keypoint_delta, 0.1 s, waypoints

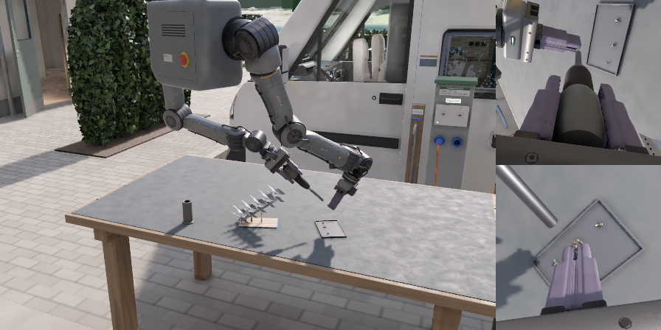R 325 724 1684, -46 88 5, 46 19 87, 2. L 179 607 1705, 74 67 -8, -67 74 -1, 37. Base. Camera 820, 0 31 95, 100 1 0

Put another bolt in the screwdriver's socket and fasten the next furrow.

R500500500503501504499499497 L500499500524472501474527500 B500500500
